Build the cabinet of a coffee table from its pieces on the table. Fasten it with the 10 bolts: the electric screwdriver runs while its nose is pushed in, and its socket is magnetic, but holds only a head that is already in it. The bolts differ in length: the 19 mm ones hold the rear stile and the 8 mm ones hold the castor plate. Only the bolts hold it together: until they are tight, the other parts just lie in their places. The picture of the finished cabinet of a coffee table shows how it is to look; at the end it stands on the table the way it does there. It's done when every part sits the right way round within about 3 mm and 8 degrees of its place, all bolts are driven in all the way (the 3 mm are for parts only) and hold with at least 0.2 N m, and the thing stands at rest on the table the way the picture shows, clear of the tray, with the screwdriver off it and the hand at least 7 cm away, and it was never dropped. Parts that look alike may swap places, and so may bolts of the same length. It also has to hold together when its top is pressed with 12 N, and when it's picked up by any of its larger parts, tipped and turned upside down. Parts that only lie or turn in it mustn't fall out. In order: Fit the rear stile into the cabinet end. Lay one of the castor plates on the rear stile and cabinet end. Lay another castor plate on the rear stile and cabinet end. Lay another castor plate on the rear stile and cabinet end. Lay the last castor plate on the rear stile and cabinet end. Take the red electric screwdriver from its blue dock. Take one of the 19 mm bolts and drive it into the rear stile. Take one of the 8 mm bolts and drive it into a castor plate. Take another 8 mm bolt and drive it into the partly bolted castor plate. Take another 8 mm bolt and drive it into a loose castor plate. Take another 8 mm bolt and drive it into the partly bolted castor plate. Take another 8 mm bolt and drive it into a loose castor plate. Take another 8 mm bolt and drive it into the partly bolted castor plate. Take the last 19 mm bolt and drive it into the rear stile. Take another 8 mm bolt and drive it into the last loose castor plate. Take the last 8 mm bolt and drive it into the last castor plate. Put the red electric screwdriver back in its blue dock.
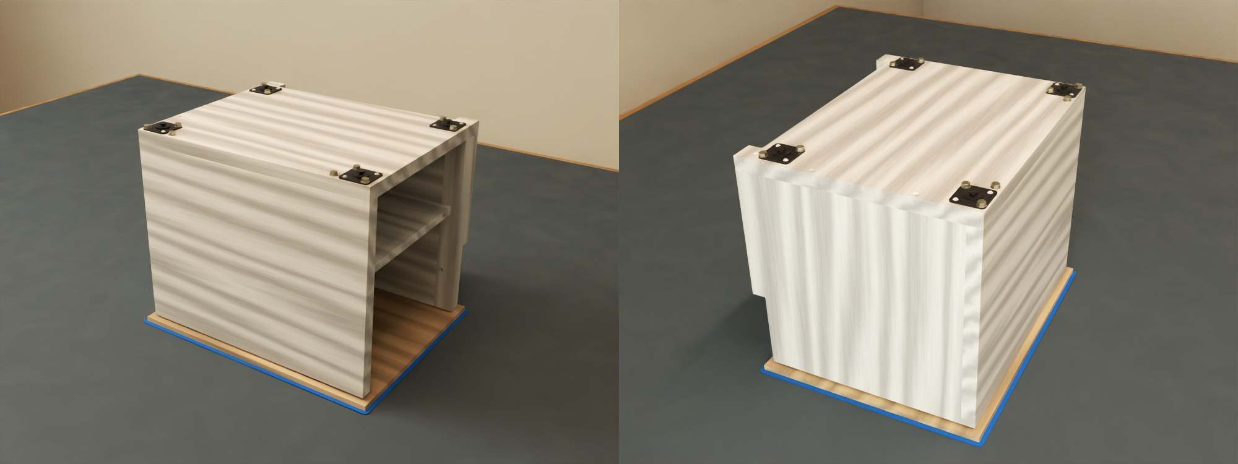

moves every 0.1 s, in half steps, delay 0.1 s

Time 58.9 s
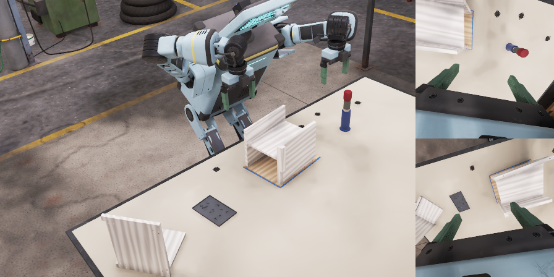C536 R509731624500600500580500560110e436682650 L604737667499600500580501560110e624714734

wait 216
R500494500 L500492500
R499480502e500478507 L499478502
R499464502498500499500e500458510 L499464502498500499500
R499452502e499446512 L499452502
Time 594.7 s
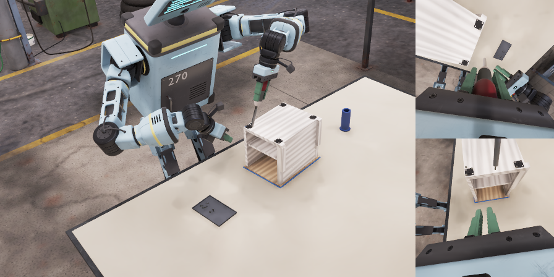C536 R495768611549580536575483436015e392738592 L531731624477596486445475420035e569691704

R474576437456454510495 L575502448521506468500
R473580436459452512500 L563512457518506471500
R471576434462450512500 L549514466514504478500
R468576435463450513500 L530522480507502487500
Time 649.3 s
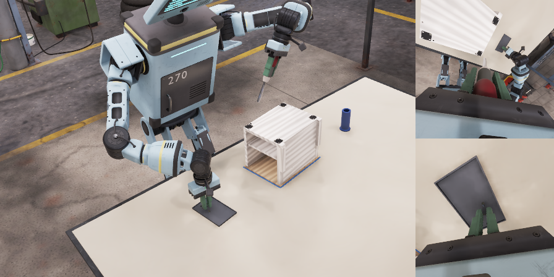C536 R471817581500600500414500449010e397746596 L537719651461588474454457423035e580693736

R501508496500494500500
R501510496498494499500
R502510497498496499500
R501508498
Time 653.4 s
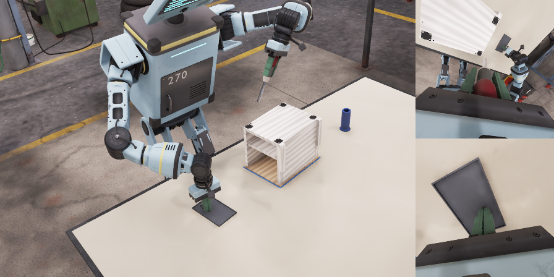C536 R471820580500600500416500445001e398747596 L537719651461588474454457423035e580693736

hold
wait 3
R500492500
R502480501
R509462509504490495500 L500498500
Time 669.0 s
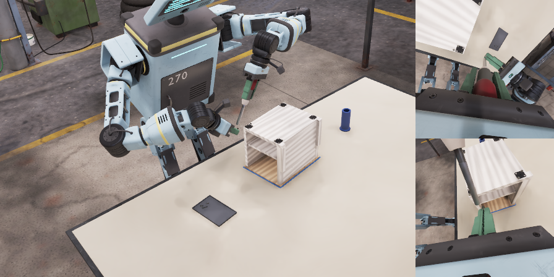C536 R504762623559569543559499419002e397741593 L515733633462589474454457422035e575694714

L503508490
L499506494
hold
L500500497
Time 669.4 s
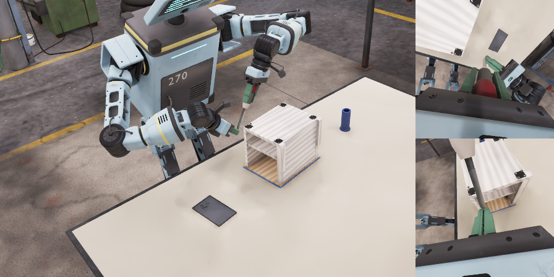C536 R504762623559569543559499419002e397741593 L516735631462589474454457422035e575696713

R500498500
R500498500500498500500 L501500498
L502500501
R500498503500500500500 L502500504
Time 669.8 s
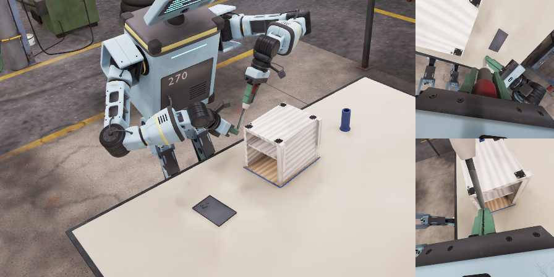C536 R504762623559569543560499420002e397741593 L516735631461589474454457422035e575696712

L499500504
L496500502
L496500499
L495498496
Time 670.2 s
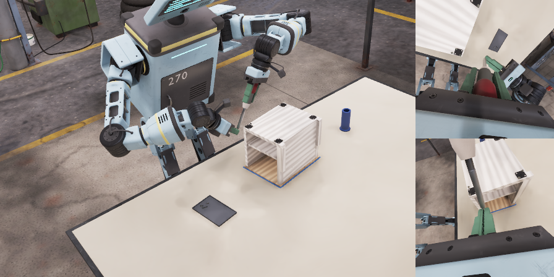C536 R504762623558569543560499420002e397741593 L516735632462588473454457422035e575696713

L498500496
L501500496
L504502498
L503502500
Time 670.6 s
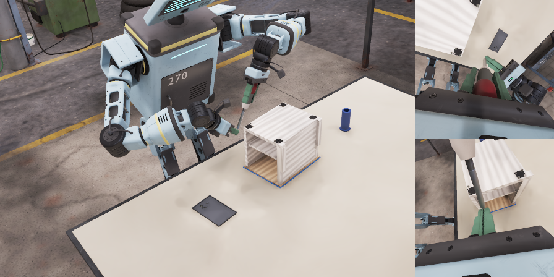C536 R504762623558569542559499420002e397741593 L516735631462589474454458422035e575696712

L502502501
L500500503
L498500503
L497500500
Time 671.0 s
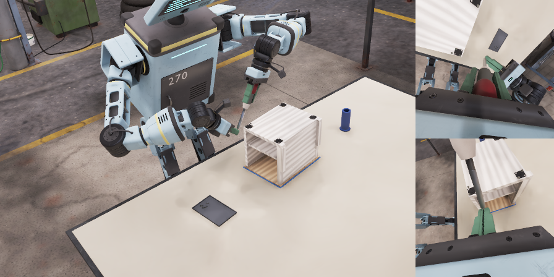C536 R504762623558569543559499420002e397741593 L516735631461588474454457422035e575696713

L497502498494516495500
L498502496477552484500
L498502499464580474500
L500500500460590473500e501512498
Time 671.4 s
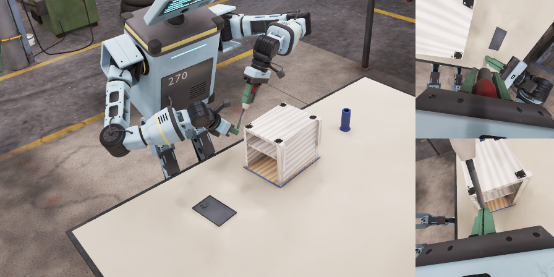C536 R504762623559569543559499420002e397741593 L515735631462589474432454443035e575698712

L500500500460592473500
L500498500458592472500
L500498500472562480500
L500500500503490502500
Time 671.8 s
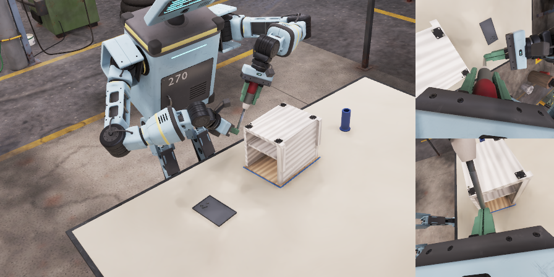C536 R504762623559569543559499420001e397741593 L515735632462588473408462506035e575700712

L500500500529432521500
L500500500540412527500e498480503
L500500500542408528500
L500500500540408527500
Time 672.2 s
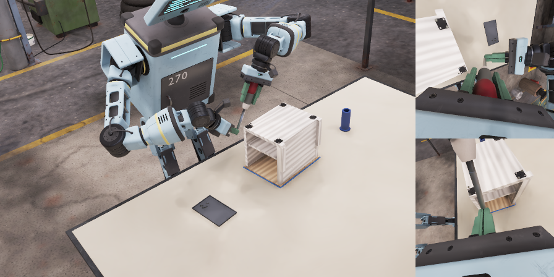C536 R504762623558569543560499420001e397741593 L515735631462589474416455470035e575699712

L500502500535422523500
L500498500518458513500
L500498500505488504500
hold
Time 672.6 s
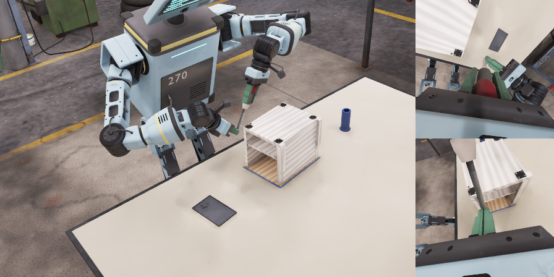C536 R504762623559569543560499420001e397741593 L515735631462589474453457423035e575696712

hold
hold
hold
hold
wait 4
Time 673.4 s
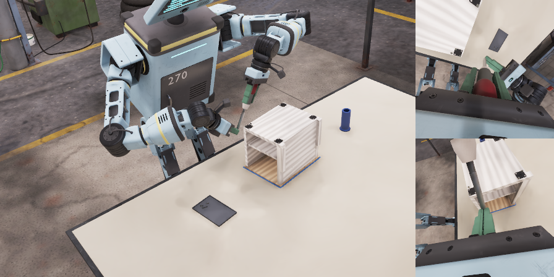C536 R504762623559569543560499420001e397741593 L515736631462589474453457423035e575696712

hold
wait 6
R500502500500500500514
R500502500500500500511
hold
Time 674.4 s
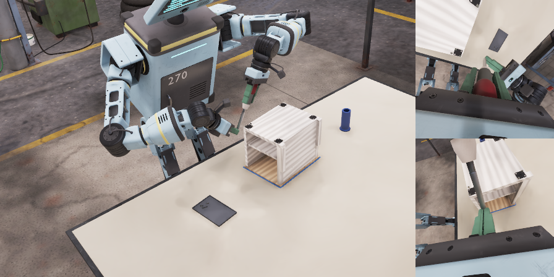C536 R504762623559569543559499420002e397741593 L516736631462589474453457423035e575696712

hold
R497496498 L500494503
R491490496 L504486505
R484486488503504502500 L513480512501500498500
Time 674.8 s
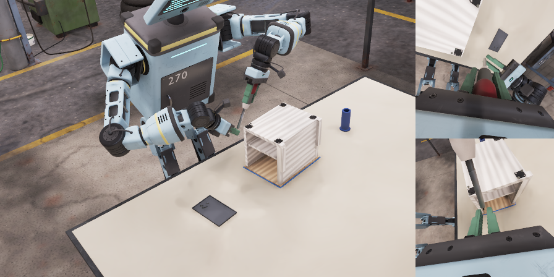C536 R503762623559569543559499420012e397741593 L516735631462589474453457423035e575696713

R475486477509512511500 L528480530504500495500
R471496472515524521500 L542484551505502489500
R476518475522538531500 L554490569509504484500
R479536478526546539500 L560496578513504482500e514482559
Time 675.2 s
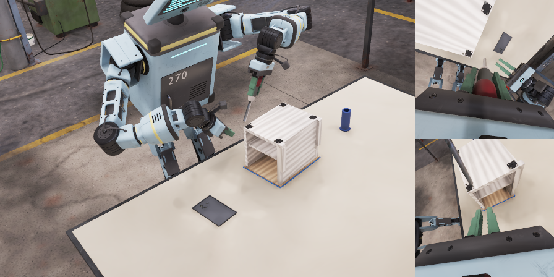C536 R497762617555573540543517411012e392738592 L524731642468592478449464422035e577693722

R479540478525550540500 L562500577514504481500
R478538476523554539503 L564500576514504481500
R478540476525556538500 L565502577514504481500
R479538475523556536495 L567500578512504479500
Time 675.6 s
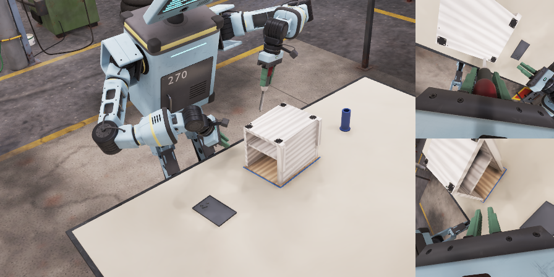C536 R493770612547581534496541409015e391737592 L538731659481598489443480420035e580691735

R479538475521556535500 L566498580514504481500
R479538475520558534500 L562500575513504482500
R479538475517560535500 L553508566512504484500e501500553
R479538475515560533500 L540516554511504485500
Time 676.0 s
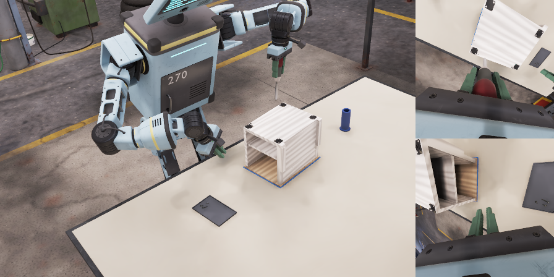C536 R489778607539587529453546425009e390737592 L550732674493600497439493421035e580692746

R479540475515560531500 L526522536507502490500
R481534472513562529500 L511524518504500495500
R479540475513564529500 L504526508
R478538476510564527500 L502518501
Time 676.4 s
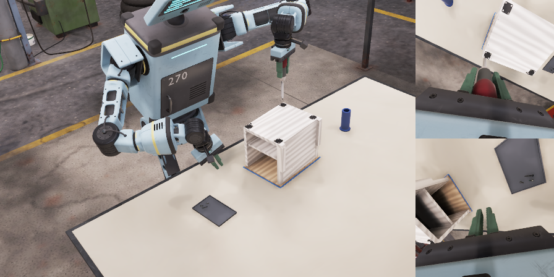C536 R484787601529593522412535467009e391739592 L555738681499600502438501422035e580694753

R478538476507564527500e503500502 L500508500
R479538475506566526503
R480534473505566524503
R479538478504566522496
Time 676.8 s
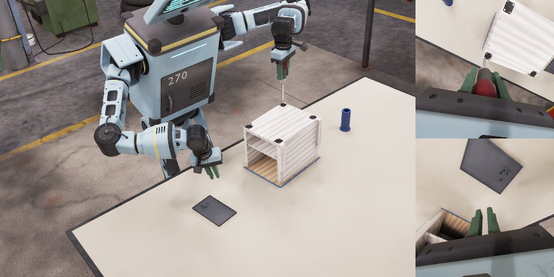C536 R480795596520597515402519511012e391740593 L555739681499600502438501422035e580694753

R480534476499566522500
R479536475499568522500
R480538473499568519500
R479536475495566516500
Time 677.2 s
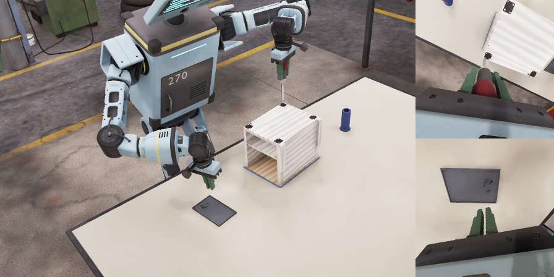C536 R475804589509599507423502563006e393744595 L555739681499600502438501422035e580694753

R480532476494564515500
R484532478495556514500
R487538483496540509500
R493540493496524505500
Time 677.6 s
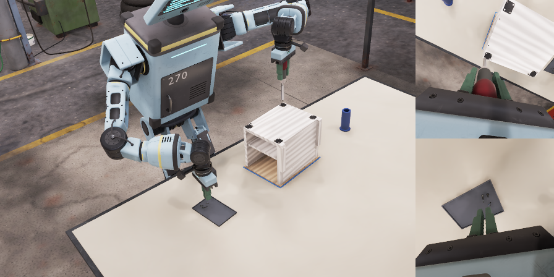C536 R471812585501600502454499589006e395747596 L555739681499600502438501422035e580694753

R497534498
R500522500
R500510500
hold
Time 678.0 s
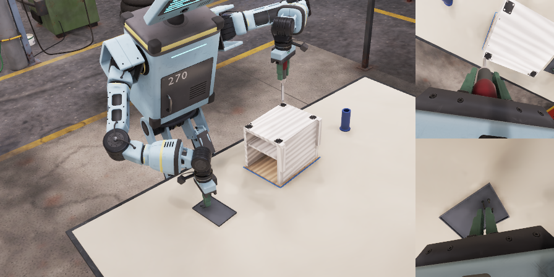C536 R471817584500600501458499591006e396749597 L555739681499600502438501422035e580694753

R500500500
hold
hold
hold
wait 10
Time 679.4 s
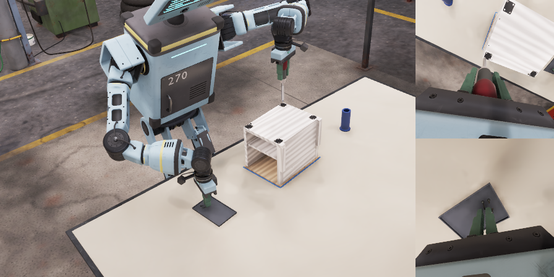C536 R471817584500600501458499591006e396749597 L555739681499600502438501422035e580694753

hold
hold
hold
hold
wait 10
